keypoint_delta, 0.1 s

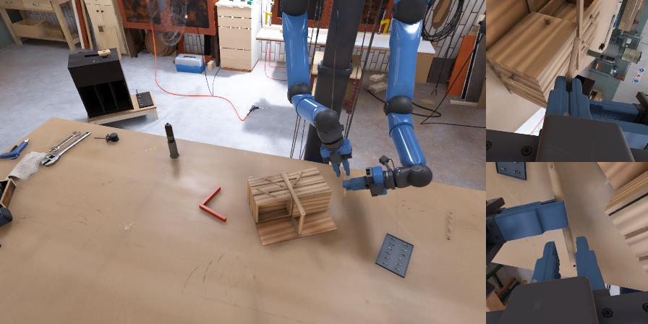R 351 726 759, 41 91 -11, -87 42 25, 22. L 361 756 719, -87 43 23, -42 -90 12, 5. Base. Camera 948, -1 67 75, 100 1 0

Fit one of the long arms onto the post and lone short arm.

R503508499493504501506498497 L500500500498496501502504500 B500500500
